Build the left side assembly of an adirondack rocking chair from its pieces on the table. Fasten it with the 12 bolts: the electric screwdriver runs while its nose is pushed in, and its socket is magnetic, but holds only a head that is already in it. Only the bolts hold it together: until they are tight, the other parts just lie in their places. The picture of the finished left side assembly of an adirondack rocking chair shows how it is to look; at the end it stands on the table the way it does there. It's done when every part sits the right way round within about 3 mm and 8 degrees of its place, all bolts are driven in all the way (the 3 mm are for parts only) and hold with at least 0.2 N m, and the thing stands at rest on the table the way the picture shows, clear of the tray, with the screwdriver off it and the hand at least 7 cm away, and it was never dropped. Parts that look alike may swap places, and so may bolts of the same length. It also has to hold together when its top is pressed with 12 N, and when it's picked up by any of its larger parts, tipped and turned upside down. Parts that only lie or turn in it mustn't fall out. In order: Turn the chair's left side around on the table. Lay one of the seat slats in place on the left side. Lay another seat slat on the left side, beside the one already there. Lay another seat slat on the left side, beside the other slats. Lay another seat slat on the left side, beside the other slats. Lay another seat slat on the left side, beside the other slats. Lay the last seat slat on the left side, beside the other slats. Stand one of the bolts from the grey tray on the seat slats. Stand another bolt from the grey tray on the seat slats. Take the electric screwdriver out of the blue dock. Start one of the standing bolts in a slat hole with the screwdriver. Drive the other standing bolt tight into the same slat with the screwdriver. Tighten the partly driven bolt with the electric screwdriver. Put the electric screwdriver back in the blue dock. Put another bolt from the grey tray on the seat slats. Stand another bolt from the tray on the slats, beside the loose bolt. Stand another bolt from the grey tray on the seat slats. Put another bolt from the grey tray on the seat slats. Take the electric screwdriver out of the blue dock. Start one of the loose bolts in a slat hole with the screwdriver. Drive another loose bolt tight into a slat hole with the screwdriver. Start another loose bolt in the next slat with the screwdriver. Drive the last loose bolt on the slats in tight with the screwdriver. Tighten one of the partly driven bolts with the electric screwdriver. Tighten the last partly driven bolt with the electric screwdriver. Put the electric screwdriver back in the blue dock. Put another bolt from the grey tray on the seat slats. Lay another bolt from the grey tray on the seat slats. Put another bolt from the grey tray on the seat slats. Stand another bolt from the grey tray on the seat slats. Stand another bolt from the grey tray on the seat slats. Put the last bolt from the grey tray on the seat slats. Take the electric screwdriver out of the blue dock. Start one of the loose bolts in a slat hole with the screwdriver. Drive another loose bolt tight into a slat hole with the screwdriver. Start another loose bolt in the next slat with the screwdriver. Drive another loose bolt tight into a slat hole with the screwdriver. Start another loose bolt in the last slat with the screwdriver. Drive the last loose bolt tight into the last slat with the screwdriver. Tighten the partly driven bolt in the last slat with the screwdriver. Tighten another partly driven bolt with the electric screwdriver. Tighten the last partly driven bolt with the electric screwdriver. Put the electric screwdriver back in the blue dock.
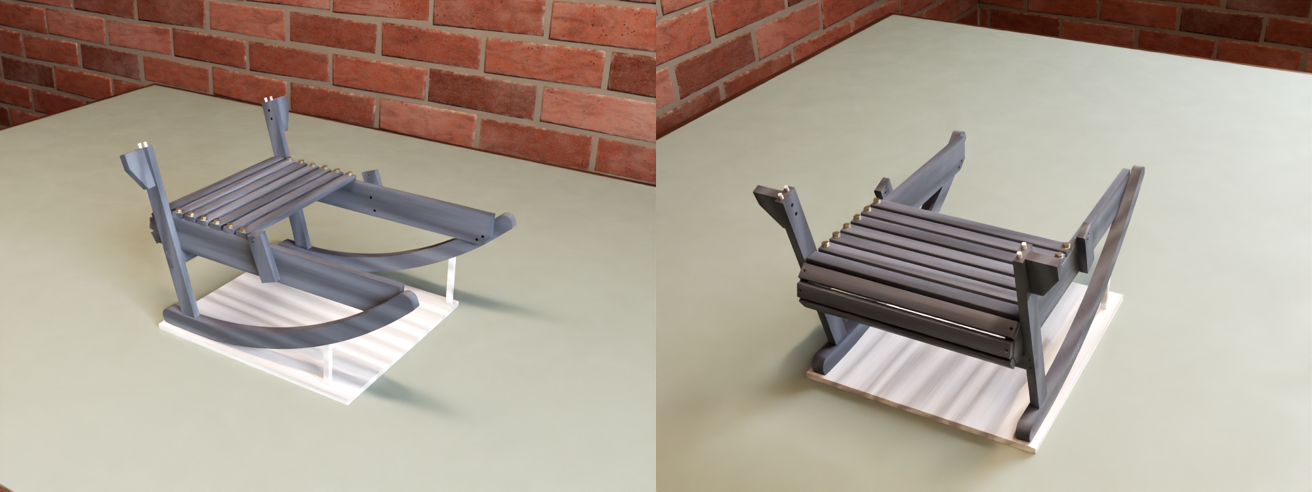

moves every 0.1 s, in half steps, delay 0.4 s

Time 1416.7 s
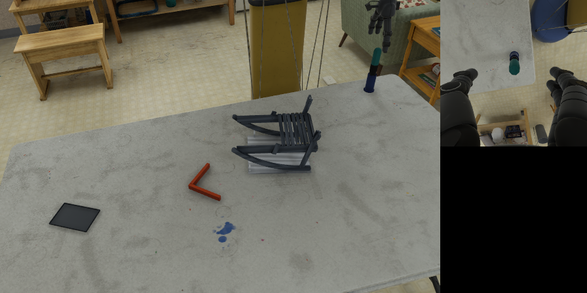C542 R654695630501600499502501600140t500418677i515580678m485581678e568566582

R503574503t500507500i500488500m500488500
R500574503t500508500i500488500m500488500e509550505
R499570504t500508500i500488500m500488500
R497562503t500509500i500489500m500488500
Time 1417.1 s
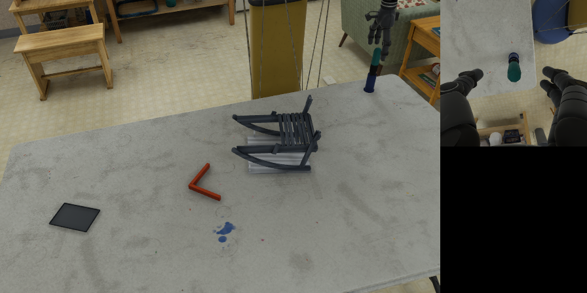C542 R655707630499600500501500600117t500427677i515566678m485567678e571573583

R499552504t500509500i500495500m500495500
R499540501t500509500i500496500m500495500
R499528501t500509500m500497500
R500516503t500509500
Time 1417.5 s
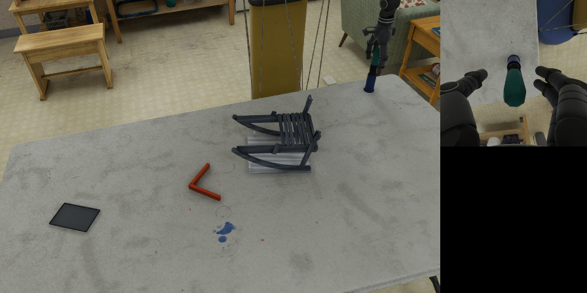C542 R655723630498600500501500600093t500436677i515551678m485553678e574584584

R500508503t500502500i500496500m500495500
R500504503t500509499i500490499m500490499
Rt500515497i500486498m500486498
Rt500502500i500503500m500503500
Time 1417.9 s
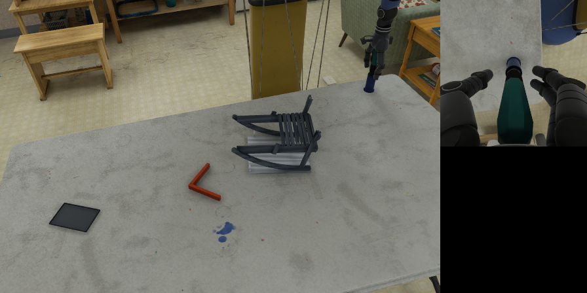C542 R654732630498600500501500600076t500448677i515546678m485547678e574591585

hold
hold
hold
Rt500503500i500498500m500497500
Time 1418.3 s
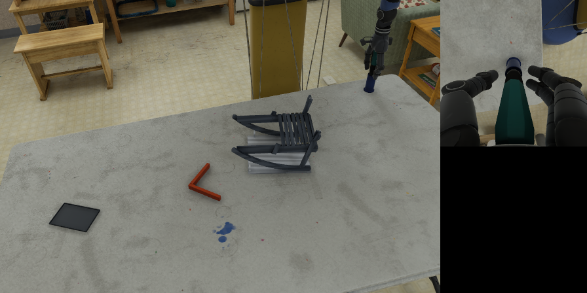C542 R654733630499600500501500600053t500460675i515536677m485536677e574592585

Rt500505500i500495500m500495500
Rt500505500
Rt500505500i500495500m500495500
Rt500505500i500495500m500495500
Rt500505500i500495500m500495500
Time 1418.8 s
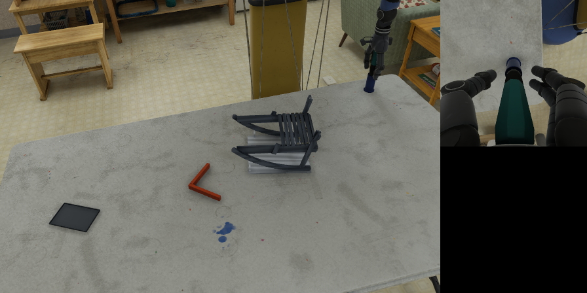C542 R654733630499600500501500600068t500454677i515545678m485544678e574592585

Rt500505500i500495500m500495500
Rt500506500i500495500m500495500
Rt500506500i500495500m500495500
Rt500506500i500495500m500495500
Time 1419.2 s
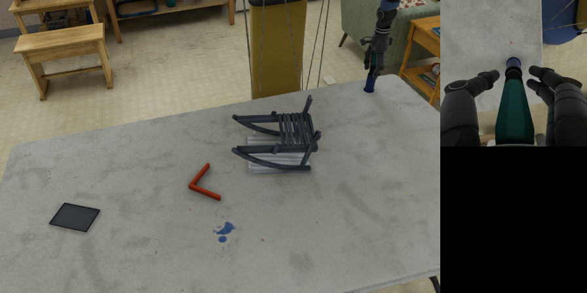C542 R654733630499600500501500600055t500461677i515539678m485538678e574592585

Rt500506500i500495500m500495500
Rt500506500i500495500m500495500
Rt500506500i500495500m500495500
Rt500505500i500495500m500495500
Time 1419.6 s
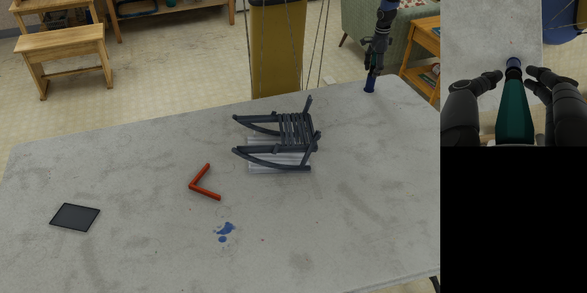C542 R654733630499600500501500600043t500467677i515533678m485532678e574592585

Rt500501500i500496500m500495500
Rt500500499i500496500m500495500
Ri500496500m500495500
Ri500496500m500495500
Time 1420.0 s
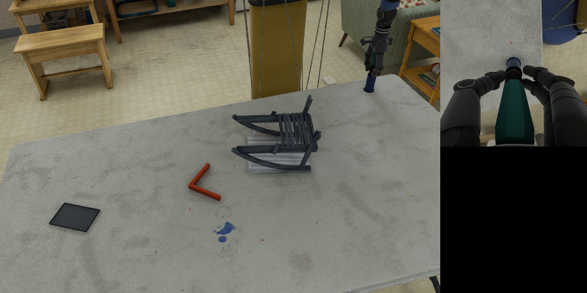C542 R654733630499600500501500600030t500474677i515527678m485526678e574592585

Ri500496500m500500499
Ri500496500m500501499
Ri500496500
Ri500495500
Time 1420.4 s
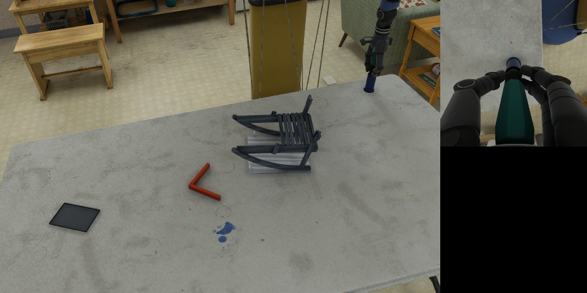C542 R654733630499600500501501600025t500474677i515521678m485521678e574592585

Rt500507498i500496498m500495499
Rt500515495i500490496m500489497
Rt500523491i500484493m500483494
Rt500522491
Rt500522491i500483493m500483494
hold
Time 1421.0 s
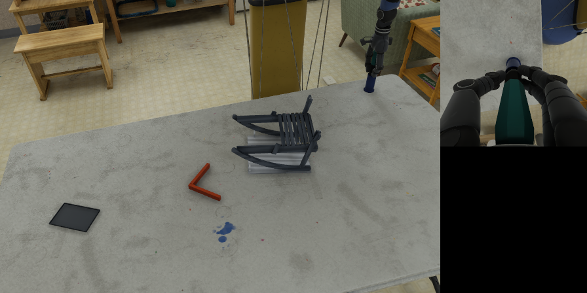C542 R654733630499600500501500600022t500474676i515517678m485521678e574592585

R501494501
R501486501
R501476501
R501462501
R500450500
R500438500
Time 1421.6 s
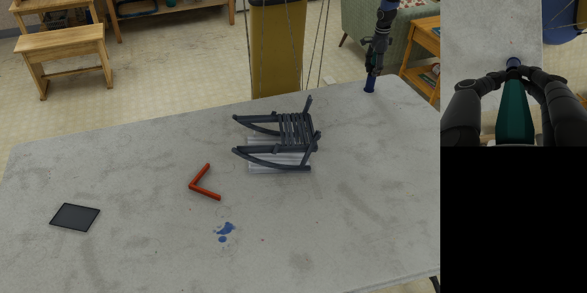C542 R654732630499600500501500600019t500477676i515516677m485519677e574592585

R499428499
R494424495e484446491
R487428493
R483436489
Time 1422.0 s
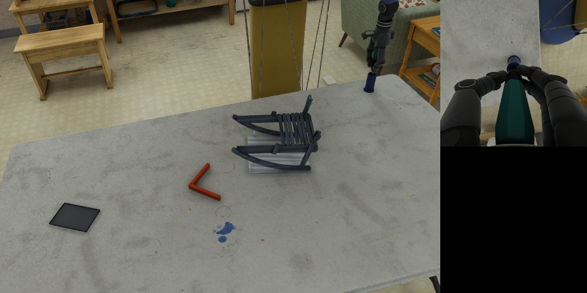C542 R654726630499600499501501600019t500477676i515516677m485519677e573588584

R480450486
R481458485
R487474490
R493484496
